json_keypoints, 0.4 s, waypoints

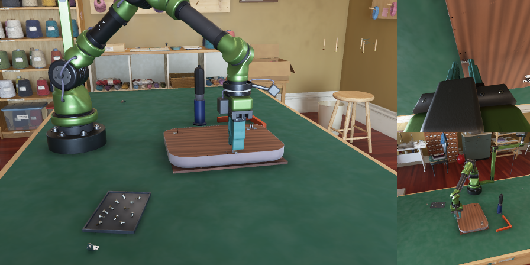R 426 -256 67, 0 0 -100, -1 100 0, 25. Camera 200 -1078 375, 15 94 -32, 99 -16 -1
{"arm": {"points": [426.1, -256.3, 186.8, 426.1, -278.6, 66.8, 425.7, -233.6, 66.9]}}

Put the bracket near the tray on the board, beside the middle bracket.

{"arm": {"points": [389.6, -363.6, 228.6, 393.6, -387.1, 108.5, 385.4, -339.9, 108.6]}}
